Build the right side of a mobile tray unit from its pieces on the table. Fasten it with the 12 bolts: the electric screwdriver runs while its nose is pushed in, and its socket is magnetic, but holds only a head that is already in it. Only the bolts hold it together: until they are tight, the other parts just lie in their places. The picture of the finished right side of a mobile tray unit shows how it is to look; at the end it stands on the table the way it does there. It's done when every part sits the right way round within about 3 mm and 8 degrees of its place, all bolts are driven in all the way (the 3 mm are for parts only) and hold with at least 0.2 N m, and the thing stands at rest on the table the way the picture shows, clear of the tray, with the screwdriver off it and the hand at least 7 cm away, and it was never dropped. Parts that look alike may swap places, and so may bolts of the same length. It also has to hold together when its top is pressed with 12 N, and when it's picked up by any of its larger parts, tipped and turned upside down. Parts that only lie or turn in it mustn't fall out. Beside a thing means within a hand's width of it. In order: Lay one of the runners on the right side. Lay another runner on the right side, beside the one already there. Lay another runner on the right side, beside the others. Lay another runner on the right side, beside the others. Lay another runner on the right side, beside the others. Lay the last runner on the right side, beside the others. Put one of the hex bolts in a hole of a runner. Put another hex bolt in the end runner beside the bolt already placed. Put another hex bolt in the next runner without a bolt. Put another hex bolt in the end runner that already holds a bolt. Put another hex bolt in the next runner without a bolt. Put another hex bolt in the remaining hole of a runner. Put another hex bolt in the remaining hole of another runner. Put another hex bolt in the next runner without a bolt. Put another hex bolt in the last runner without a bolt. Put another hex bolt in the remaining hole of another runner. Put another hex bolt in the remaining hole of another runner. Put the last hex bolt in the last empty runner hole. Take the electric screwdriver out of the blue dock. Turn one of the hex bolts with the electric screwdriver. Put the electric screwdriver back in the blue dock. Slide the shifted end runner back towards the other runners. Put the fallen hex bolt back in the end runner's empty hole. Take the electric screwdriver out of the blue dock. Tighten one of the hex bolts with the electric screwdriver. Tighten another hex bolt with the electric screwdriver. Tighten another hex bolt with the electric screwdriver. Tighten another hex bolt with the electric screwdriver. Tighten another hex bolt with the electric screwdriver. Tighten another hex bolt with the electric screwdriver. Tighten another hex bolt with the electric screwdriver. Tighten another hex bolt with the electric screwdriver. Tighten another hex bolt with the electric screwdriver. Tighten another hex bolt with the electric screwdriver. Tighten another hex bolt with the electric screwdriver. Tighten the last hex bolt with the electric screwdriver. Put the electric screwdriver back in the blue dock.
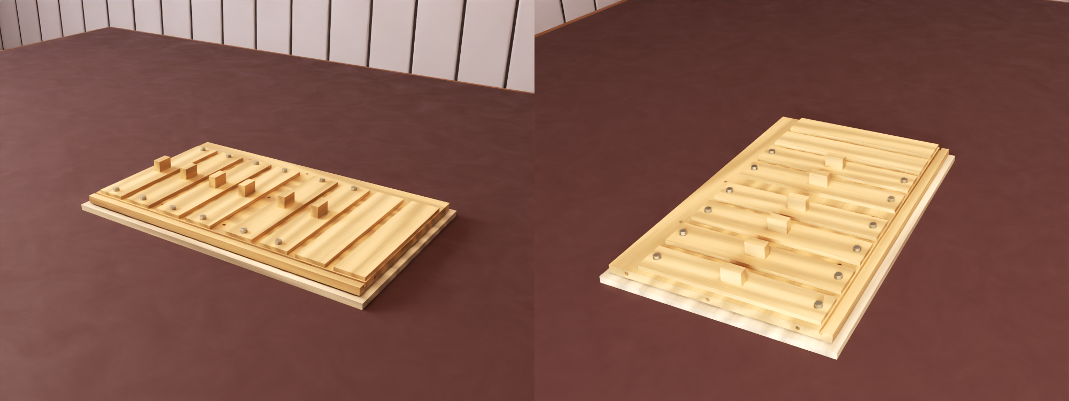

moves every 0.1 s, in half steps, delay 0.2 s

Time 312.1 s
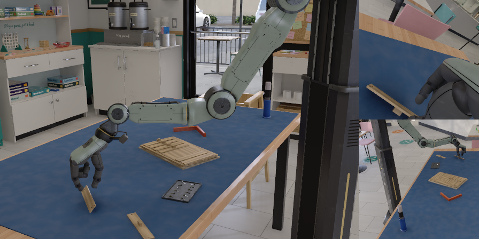C517 R421649556500600498408499462013t519534649i521579650m508553589r487548579e532585578

R500522500t501501500
R499516498t500505500i500496500
R497508499t500505500
R497502499t500504500i500496500
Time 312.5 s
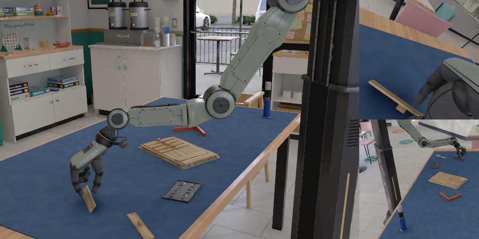C517 R421654556501600498408500462012t519534649i521578650m508553589r487548579e532585578

R495500498t500504500i500496500
R495500498t500504500i500496500
R495500498t500504500i501496500
R495500498t500504500i501495500
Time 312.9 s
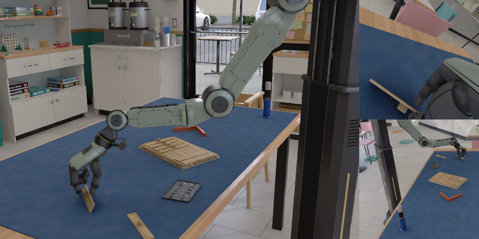C517 R419655555500600498408499462004t519540649i521573650m508553589r487548579e530584578

R494500496t500499500i500499500
R493500495t500499500
R488500494
R487502495
